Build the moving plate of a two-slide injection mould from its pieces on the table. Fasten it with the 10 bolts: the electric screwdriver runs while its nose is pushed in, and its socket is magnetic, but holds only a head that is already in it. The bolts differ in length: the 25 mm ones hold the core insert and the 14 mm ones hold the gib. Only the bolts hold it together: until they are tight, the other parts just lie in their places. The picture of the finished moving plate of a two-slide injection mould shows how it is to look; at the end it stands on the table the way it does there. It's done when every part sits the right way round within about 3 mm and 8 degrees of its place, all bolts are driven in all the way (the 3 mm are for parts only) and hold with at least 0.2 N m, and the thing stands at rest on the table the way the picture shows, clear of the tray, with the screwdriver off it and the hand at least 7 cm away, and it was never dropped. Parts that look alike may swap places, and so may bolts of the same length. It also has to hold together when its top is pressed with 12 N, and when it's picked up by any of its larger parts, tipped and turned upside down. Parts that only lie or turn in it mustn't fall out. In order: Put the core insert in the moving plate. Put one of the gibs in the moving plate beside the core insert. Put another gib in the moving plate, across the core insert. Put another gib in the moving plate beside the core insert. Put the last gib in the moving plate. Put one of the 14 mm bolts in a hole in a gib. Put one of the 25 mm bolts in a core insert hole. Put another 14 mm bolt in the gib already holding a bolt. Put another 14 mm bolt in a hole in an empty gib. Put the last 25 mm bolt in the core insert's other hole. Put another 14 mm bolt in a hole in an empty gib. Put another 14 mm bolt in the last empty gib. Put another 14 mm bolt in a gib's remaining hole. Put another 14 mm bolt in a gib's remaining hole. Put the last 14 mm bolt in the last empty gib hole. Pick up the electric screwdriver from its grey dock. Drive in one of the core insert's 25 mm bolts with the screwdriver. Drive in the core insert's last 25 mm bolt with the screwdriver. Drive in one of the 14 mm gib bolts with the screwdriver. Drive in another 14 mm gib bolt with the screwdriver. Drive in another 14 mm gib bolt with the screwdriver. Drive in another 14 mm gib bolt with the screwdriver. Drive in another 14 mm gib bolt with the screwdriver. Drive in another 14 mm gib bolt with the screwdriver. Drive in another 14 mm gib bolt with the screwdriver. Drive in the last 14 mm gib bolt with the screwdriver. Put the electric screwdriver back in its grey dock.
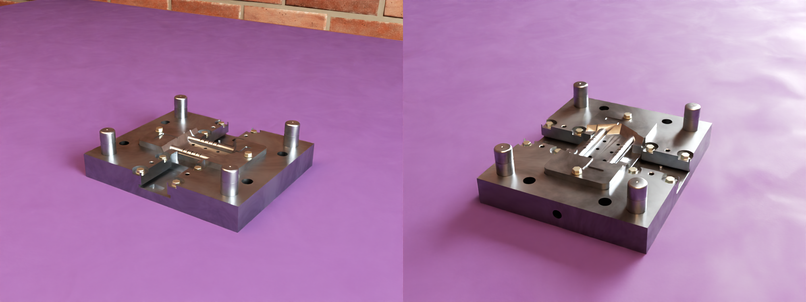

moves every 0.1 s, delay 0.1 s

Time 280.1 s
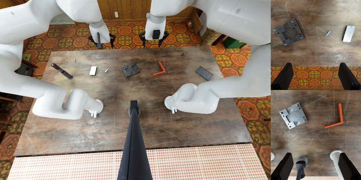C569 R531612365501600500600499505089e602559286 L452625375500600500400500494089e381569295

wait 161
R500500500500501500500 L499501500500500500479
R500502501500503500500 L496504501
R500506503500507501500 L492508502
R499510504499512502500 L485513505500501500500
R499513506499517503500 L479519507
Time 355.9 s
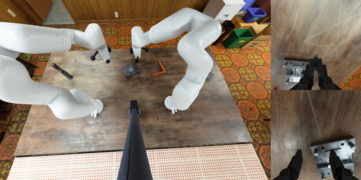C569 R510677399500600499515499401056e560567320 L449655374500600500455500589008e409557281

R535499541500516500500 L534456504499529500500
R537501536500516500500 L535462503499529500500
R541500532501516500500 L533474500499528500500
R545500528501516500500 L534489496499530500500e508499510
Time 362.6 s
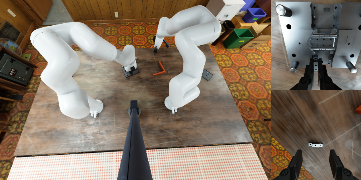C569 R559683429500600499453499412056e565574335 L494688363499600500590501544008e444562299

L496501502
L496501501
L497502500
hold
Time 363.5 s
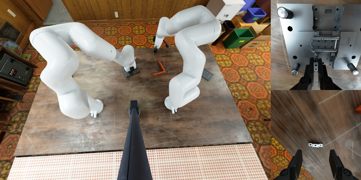C569 R559683429500600499453499412056e565574335 L493688363500600501590500544008e443562299

hold
L498502496
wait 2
L497502498
L497503499e504501498
L497503500
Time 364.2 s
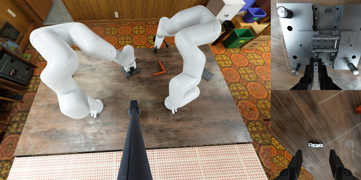C569 R559683429500600499453499412056e565574335 L493689363500600500590500544008e444562298

L497502500
L498502500
L499502500
hold
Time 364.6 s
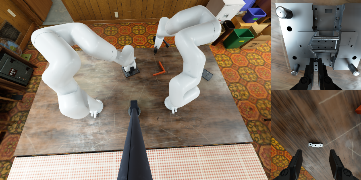C569 R559683429500600499453499412056e565574335 L493689363500600499590501544008e445563298

L499501499
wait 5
L499501499500500500514
L499501499500500500507
hold
hold
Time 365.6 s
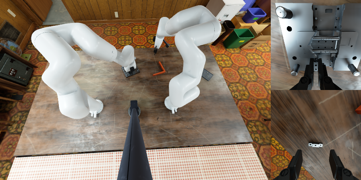C569 R559683429500600499453499412056e565574335 L493689363500600500590500544011e444563298

hold
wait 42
R500500500500500500467
R500500500500498500500
R500500501500495500500
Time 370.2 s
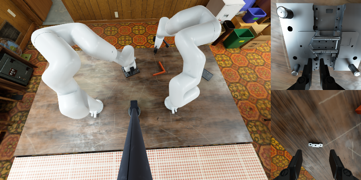C569 R559683429500600499453499412056e565574335 L493689363499600500590501544015e444563298

R500501501500491500500
R500501500500486500500
R500502499500480500500
R500502500500474500500
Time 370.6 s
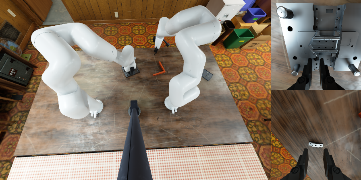C569 R559684429500600499469499405023e567574335 L493689363499600500590501544015e444563298

R499502500500471500500e502501502
R500502501500469500500
R500502500500468500500
R501502500500468500500
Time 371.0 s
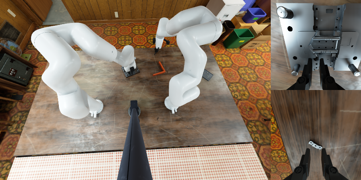C569 R559685429501600499513499401023e568574336 L493689363499600500590501544015e444563298

R500502500500469500500
R500503501500469500500
R500504500500470500500
R500504500500472500500
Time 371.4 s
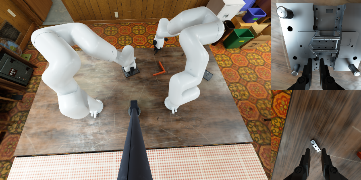C569 R559686429501600500556499417023e571574337 L493689363499600500590501544015e444563298

R499505500500475500500
R500507501500479500500
R500509500500485500500
R500509500500491501500
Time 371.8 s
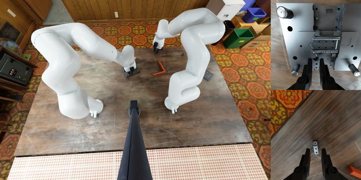C569 R559688429501600500581499442023e573575339 L493689363499600500590501544015e444563298

R500509500500496500500
R500508500
R499505500500500500500
R501502500
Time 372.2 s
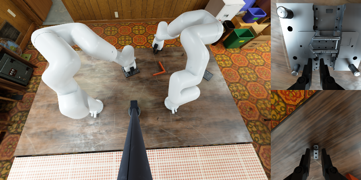C569 R559692429501600500584499446023e573576340 L493689363499600500590501544015e444563298

R500502499
R499501500
R500501500
hold
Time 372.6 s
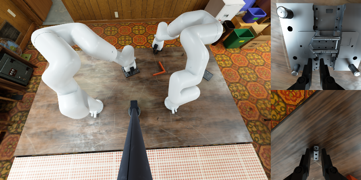C569 R559692429501600500584499446023e573577340 L493689363499600500590501544015e444563298

hold
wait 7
R500500500500500500476
hold
R501500499
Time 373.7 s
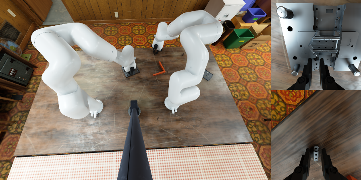C569 R559692429501600500584499446019e573577340 L493689363499600500590501544015e444563298

hold
hold
hold
hold
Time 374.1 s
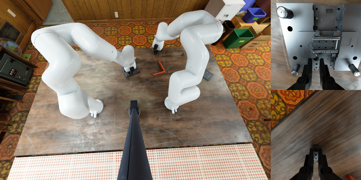C569 R559692429501600500584499446009e573576340 L493689363499600500590501544015e444563298

hold
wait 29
R500497500 L500498500
R500493500 L500494500
R500486500e498495494 L499487501500501500500
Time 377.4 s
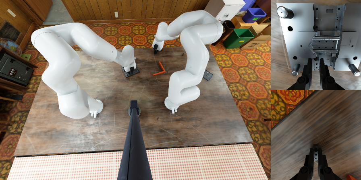C569 R559692429501600500584499446008e573576340 L493689363499600500590501544016e444563298

R500481499500499500500 L496483502500502500540
R494477497500497500500 L488481504500504500500
R489478493499495500500 L479483506500507500500
R478479488500492500500 L468486510500511500500
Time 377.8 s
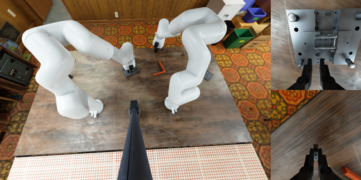C569 R558684428501600500586499449008e573572335 L489682364499600500592501540024e436560296

R472484484500490500500 L460492511499514500500
R463490479499486500500 L452496513499515500500
R457494476499484500500 L451498514500517500500
R453496473500483500500 L449500515500518500500
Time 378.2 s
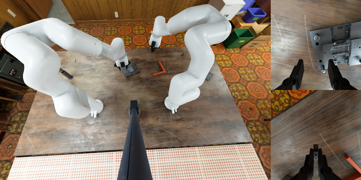C569 R545677420501600500593499464008e571568329 L472678369499600500598501519056e427558294

R453497472500482500500 L449500517500518500500
R454497473500482500500 L448500517500518500500
R454497473500483500500 L448500515500519500500
R453498471500483500500 L447501514500518500500
